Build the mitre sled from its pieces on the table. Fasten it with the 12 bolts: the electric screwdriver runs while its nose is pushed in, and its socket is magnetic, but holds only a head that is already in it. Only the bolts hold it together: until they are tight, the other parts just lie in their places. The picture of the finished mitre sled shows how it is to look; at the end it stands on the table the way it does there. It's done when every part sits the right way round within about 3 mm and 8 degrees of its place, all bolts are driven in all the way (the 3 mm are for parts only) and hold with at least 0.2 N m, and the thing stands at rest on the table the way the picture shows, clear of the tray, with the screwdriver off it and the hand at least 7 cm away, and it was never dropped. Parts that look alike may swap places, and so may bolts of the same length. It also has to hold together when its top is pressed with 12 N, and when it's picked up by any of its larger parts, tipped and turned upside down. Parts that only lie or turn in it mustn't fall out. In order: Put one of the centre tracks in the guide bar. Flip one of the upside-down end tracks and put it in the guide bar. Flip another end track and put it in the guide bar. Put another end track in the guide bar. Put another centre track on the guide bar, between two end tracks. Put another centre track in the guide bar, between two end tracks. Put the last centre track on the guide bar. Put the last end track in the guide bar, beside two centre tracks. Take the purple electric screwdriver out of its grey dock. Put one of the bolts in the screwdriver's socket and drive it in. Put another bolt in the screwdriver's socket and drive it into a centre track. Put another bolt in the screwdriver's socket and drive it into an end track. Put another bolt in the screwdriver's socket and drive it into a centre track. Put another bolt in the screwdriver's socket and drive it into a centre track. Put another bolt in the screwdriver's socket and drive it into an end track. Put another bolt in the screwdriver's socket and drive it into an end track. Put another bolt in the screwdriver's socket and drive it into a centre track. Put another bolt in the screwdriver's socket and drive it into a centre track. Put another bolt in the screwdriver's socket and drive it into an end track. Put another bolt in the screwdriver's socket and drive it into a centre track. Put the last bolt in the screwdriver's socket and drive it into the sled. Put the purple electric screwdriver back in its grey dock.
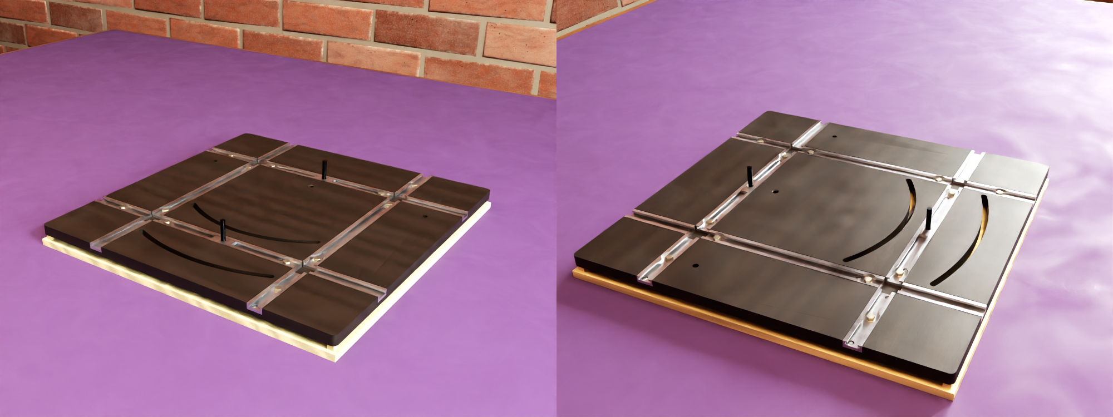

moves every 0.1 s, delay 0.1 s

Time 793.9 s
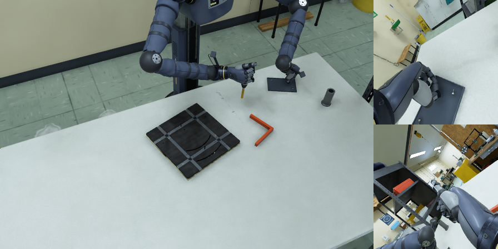C550 R578774565591488541538481409000t564596580i522534562m505530559r488527553l473539571e462750544 L635838608504600504432505427000t517461606i519448608m507456568r490459560l479460554e636757656

L499497500498497504500
L499495500497494508500
L499494500496491512500
L499494500495490514500
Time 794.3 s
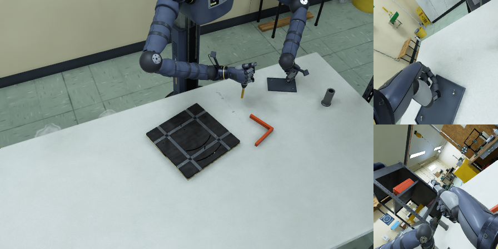C550 R578774565590488541538481410000t564596580i522534562m505530559r488527553l473539571e462750544 L635836608492600499439495421000t517461606i519448608m507456568r490459560l479460554e638756659

L499494500494489515500
L499495500494488514500
L499496500494488514500
L499497501494487513500
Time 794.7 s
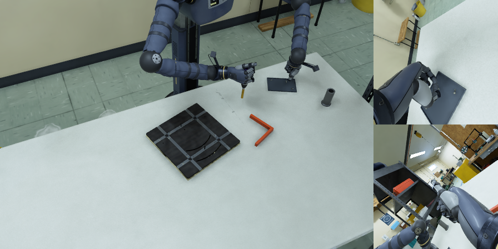C550 R578774565590488541538481410000t564596580i522534562m505530559r488527553l473539571e462750544 L633834607473595487457476413000t517461606i519448608m507456568r490459560l479460554e641756665

L498498501494487513500
L497498501494487513500
L498498501494487512500
L498499501494486512500
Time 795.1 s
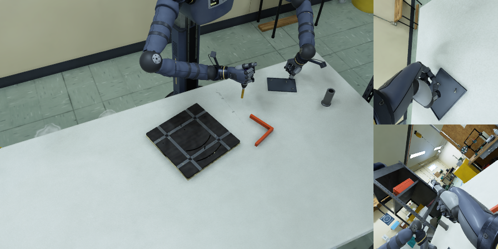C550 R578774565590488541538481410000t564596580i522534562m505530559r488527553l473539571e462750544 L632833607460587472481462410000t517461606i519448608m507456568r490459560l479460554e642757672

L498500501494486512500
L498500502494486512500
L498499502494486512500
L497500501495485512500
